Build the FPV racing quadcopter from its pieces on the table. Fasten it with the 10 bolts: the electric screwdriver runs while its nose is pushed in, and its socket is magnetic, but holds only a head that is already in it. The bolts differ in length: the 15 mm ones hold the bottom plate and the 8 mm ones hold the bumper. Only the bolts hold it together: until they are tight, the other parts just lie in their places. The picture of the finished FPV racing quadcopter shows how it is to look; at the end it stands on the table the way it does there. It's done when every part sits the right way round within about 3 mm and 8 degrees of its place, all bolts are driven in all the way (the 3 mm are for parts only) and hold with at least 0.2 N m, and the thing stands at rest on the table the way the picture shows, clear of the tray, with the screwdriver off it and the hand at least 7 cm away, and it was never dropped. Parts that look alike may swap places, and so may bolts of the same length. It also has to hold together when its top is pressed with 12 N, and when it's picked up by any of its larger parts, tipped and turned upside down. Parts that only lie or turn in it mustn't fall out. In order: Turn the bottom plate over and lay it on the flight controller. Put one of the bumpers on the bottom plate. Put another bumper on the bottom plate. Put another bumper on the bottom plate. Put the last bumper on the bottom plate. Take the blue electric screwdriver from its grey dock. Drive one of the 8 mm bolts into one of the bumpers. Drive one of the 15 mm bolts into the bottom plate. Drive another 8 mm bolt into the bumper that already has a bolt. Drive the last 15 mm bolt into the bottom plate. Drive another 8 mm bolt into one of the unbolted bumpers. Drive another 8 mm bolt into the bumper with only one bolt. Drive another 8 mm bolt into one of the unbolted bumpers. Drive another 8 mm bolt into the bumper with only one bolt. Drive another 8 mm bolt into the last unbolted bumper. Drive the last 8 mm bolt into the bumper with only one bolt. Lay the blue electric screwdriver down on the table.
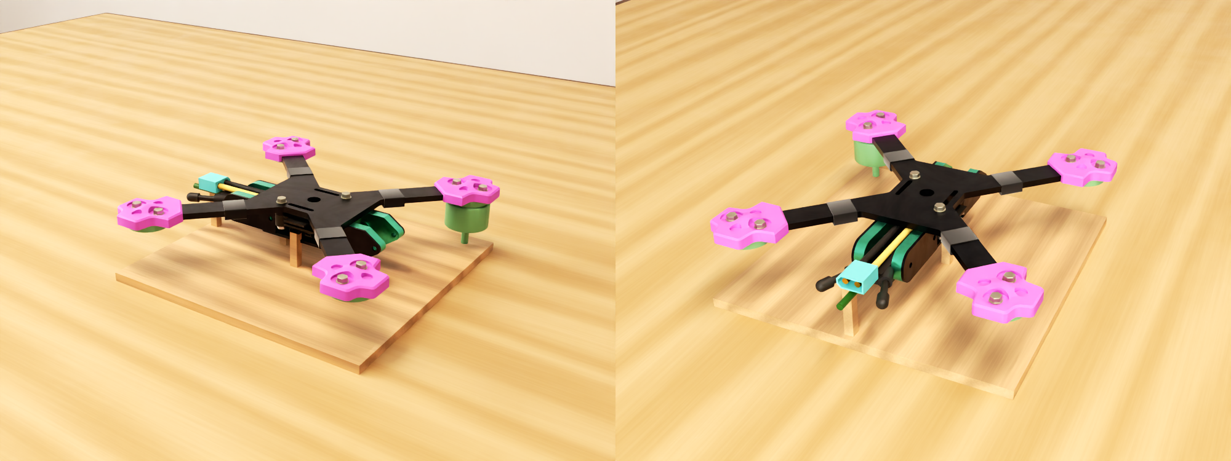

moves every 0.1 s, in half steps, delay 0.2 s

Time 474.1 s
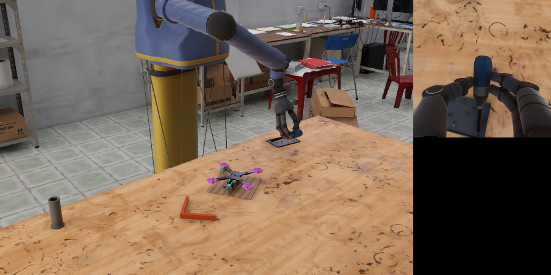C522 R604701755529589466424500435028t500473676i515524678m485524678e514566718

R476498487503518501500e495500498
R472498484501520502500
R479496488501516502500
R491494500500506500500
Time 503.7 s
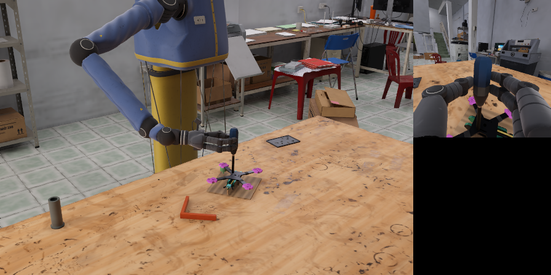C522 R525674668600507496496500400028t500473676i515524678m485524678e371594726

R520492504502500517500
R532492502500500527500
R541494502500500533500
R546496504502500537500
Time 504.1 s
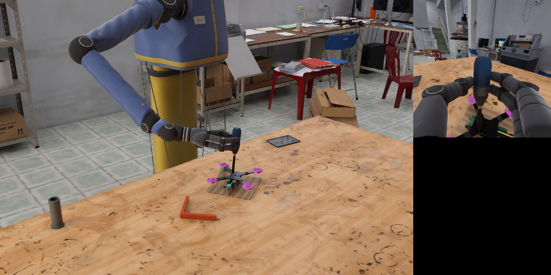C522 R529673668598517496496500400028t500473676i515524678m485524678e371590725

R549500505501500539500
R548502503501500539500
R540498501501500535500
R531490500501500524500
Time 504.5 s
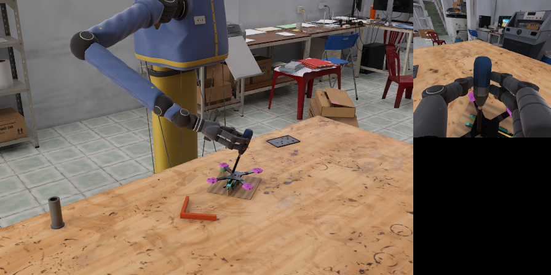C522 R539674668590543496496500400028t500473676i515524678m485524678e376586721

R528476502501500515500
R523464502
R516464501
R508478503
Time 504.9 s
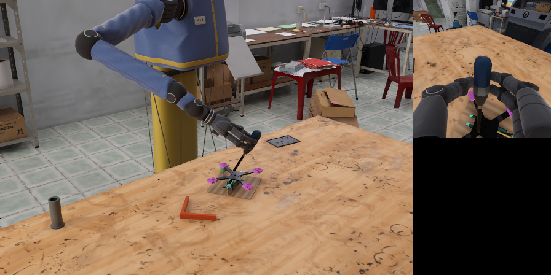C522 R545671667584554496496501400028t500473676i515524678m485524678e380584718

hold
hold
hold
hold
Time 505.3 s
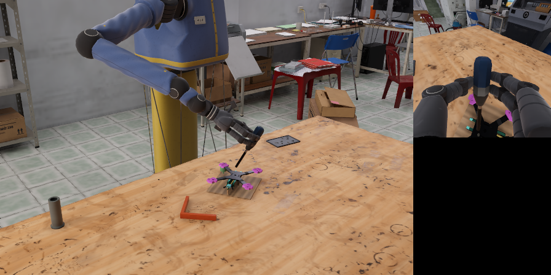C522 R546669667584554497496501400028t500473676i515524678m485524678e381584717

hold
hold
hold
hold
hold
hold
hold
hold
hold
hold
hold
hold
hold
hold
hold
hold
hold
hold
hold
hold
hold
hold
hold
hold
hold
hold
hold
hold
hold
hold
hold
hold
hold
hold
Rm500482494
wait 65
R500492504
R503482505
R507474510
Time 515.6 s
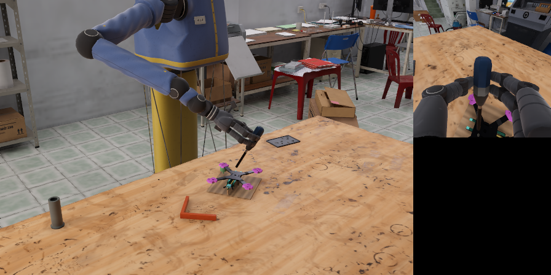C522 R546669667584554497496501400028t500473676i515524678m485524678e381584717

R515476522500498500500e506494495
R522482532500494500500
R522490527500484504500
R518494520500472509500
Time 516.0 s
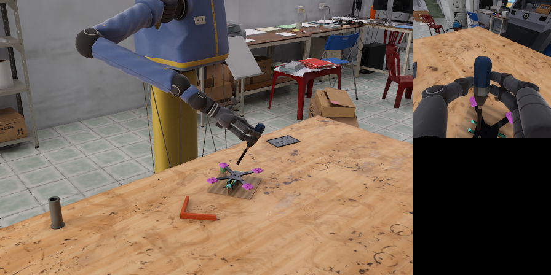C522 R548666670584554498497501400028t500473676i515524678m485524678e382582717

R520498519499458512500
R527498525496446515500
R534500533493434519500e627478450
R538502537493428521500
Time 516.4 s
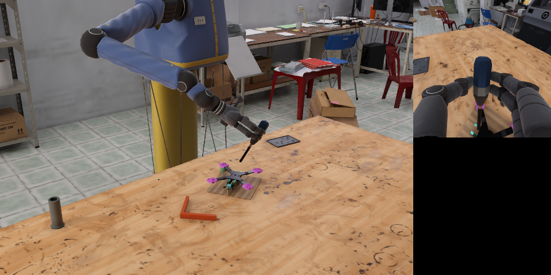C522 R553666675579559516520500402028t500473676i515524678m485524678e393582711

R537500535490430520500
R536500534489434519500e671446460
R534496533485436516500
R531496532485436514500
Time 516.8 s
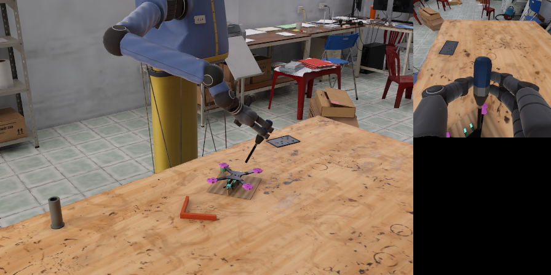C522 R559668682556569546563500423028t500473676i515524678m485524678e423574702

R534492530484436512500
R532502534482436513500
R535500536480434510500
R533500537485434505500
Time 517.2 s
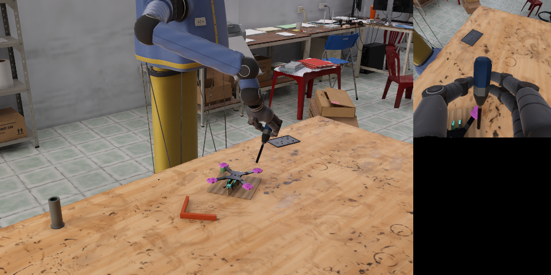C522 R566669689524579557593499463028t500473676i515524678m485524678e457561700

R533502535488434503500
R530504534493434503500
R528504535497436504500
R529502537499438503500
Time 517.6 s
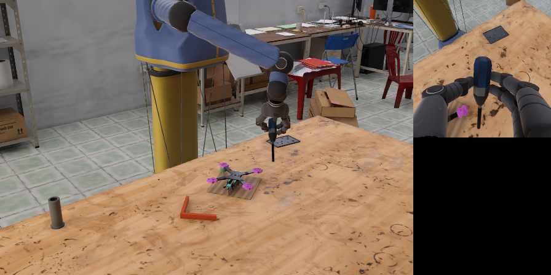C522 R572671695500583555600498503028t500473676i515524678m485524678e490551707

R529502537498436501500
R530502539496434502500
R531504541496432502500
R532504544498428501500
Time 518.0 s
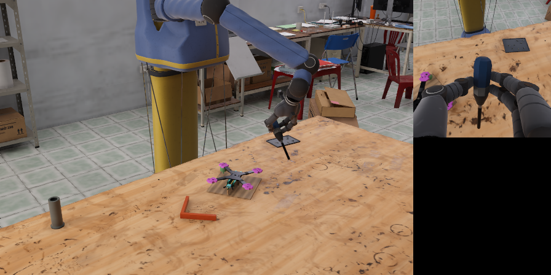C522 R577672702476584549589498546028t500473676i515524678m485524678e519546721

R533506546498426501500
R534508548498422501500
R534510548498420501500
R536508552498420501500
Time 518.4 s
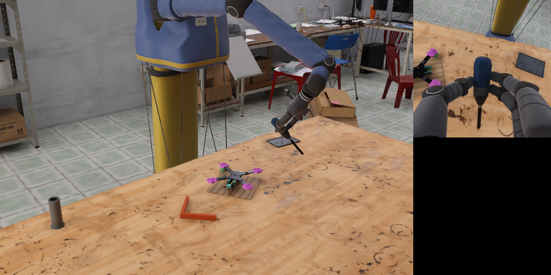C522 R585675711454584527548498588028t500473676i515524678m485524678e540545737

R537508553498422501500
R534506552498422501500m500481493e548480554
R532504549498422501500
R534504548499422498500e527472538
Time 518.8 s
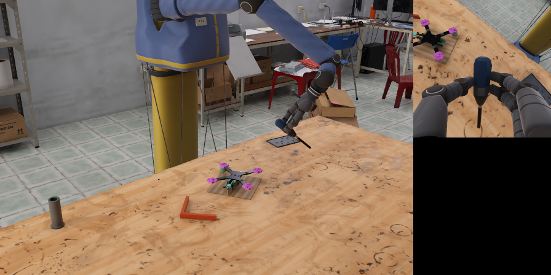C522 R592677720446584497492498600028t500473676i515524678m485524678e551539749

R532508549499422498500
R531506550499422498500e510478522
R529506551499422498500e504486509
R527508547500422500500e494496492
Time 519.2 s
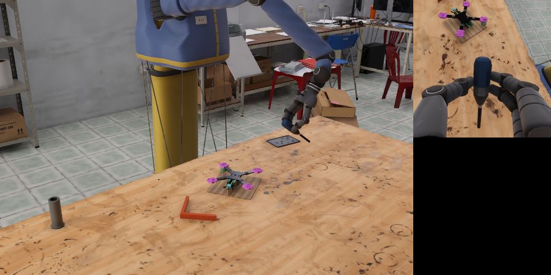C522 R598679727455584471445499584028t500473676i515524678m485524678e555532756

R528506544500422500500e491492491
R526510545502424499500e479510470
R526508545501424497500e468518456
R527506542501422497500e460524444
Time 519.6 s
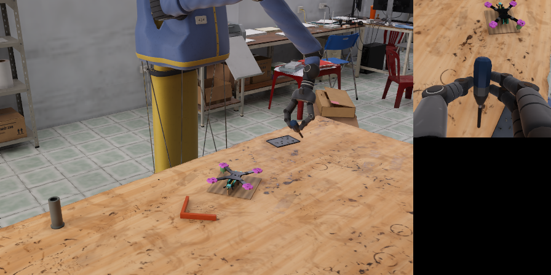C522 R605682736477584451408498540028t500473676i515524678m485524678e552530754

R527506542500422500500e451534435
R526506541500422500500e433554417
R528508540502424499500e418564408
R526506536501426497500e415550416
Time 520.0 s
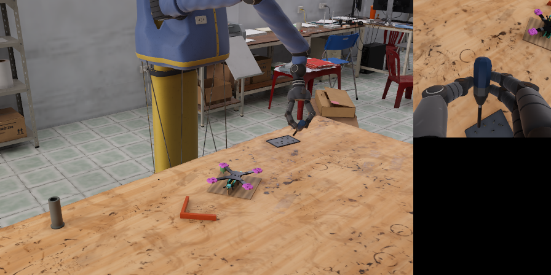C522 R612684745510585448403498477028t500473676i515524678m485524678e542536741

R526504536501426497500
R527506538501426497500
R525508539502426499500
R520508537502432499500e418536440
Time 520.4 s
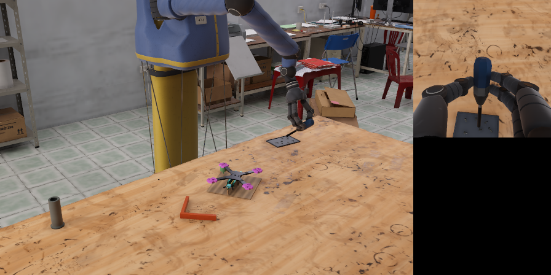C522 R618686752533585459424498435028t500473676i515524678m485524678e529541728

R517506530504442498500e409564435
R510508520504456498500e423564446
R510506515504468498500
R511508519504480498500
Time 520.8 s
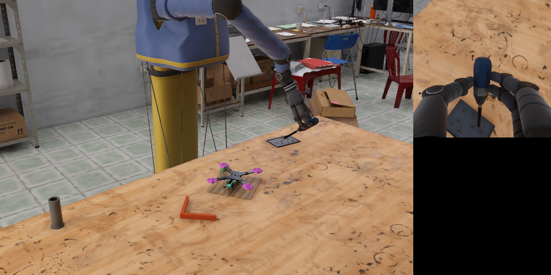C522 R623689760548585480464499407028t500473676i515524678m485524678e515550718

R506516522502488499500
R499516516
R493516508
R492510502
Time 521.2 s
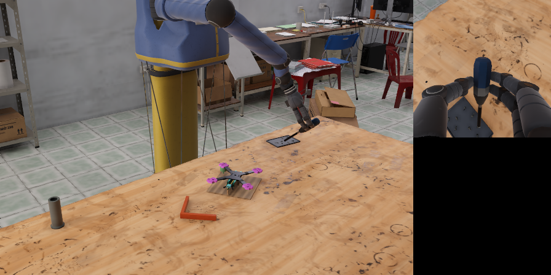C522 R625692763551585486473500404028t500473676i515524678m485524678e513553717

hold
hold
hold
hold
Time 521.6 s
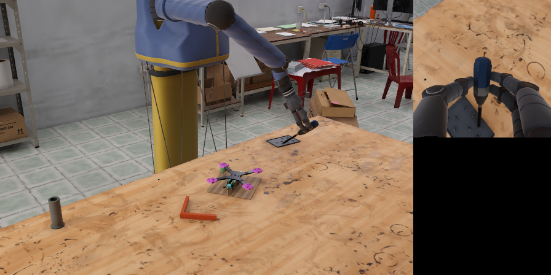C522 R624694763551585486473500404028t500473676i515524678m485524678e513554717

hold
hold
hold
hold
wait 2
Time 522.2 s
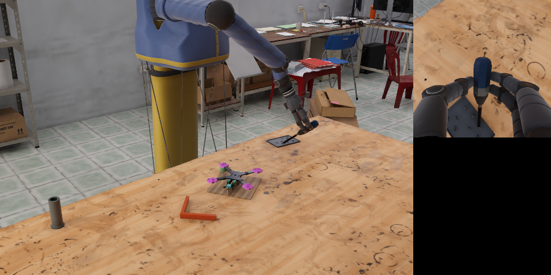C522 R624694763551585486473500404028t500473676i515524678m485524678e513554717

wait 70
R495494507503498505500
R488494512505496511500
R484498512
R483504510500498504500
R484504508
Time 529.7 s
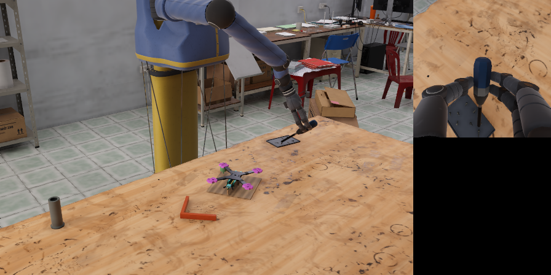C522 R622694765547587489475501403028t500473676i515524678m485524678e513553717

R487500506
R491498504
R493498503
R495498504
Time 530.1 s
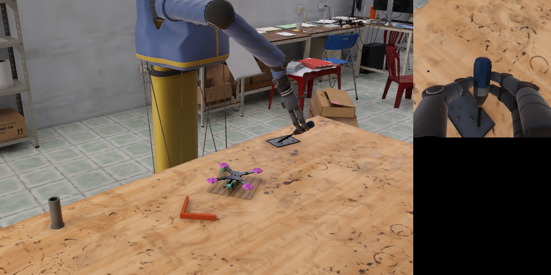C522 R619695765547588489476501403028t500473676i515524678m485524678e512553716

R495500504
R495500504
R496502502
hold
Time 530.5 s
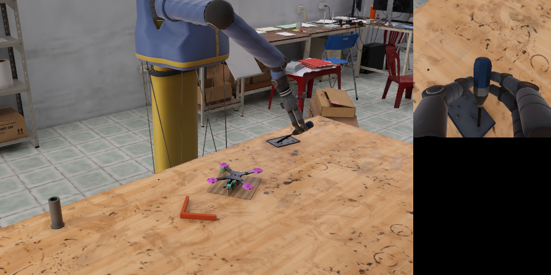C522 R618696766547588489476501403028t500473676i515524678m485524678e512554716

hold
hold
hold
hold
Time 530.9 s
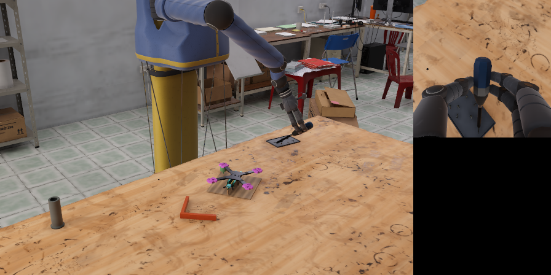C522 R618697765546588489476501403028t500473676i515524678m485524678e512554716

R500498509500498500500
R500500518501492502500
R500502531502482504500
R499500540500476504500
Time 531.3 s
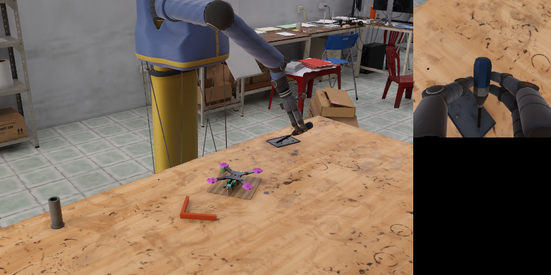C522 R618697767546588490478501402028t500473676i515524678m485524678e512554716

R498500546500472504500
R495500549500470504500
R492500548500470504500
R490498549500470504500
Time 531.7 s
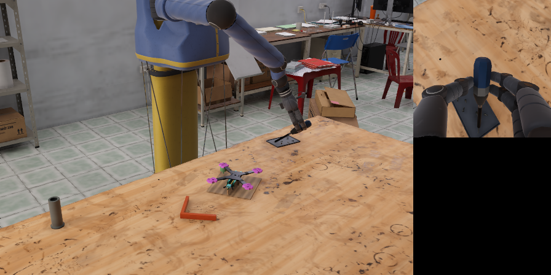C522 R618698776544590499497501400028t500473676i515524678m485524678e515553718

R490498549500468504500
R489498547500470504500e515492508
R488500544500472504500
R488500535500476504500
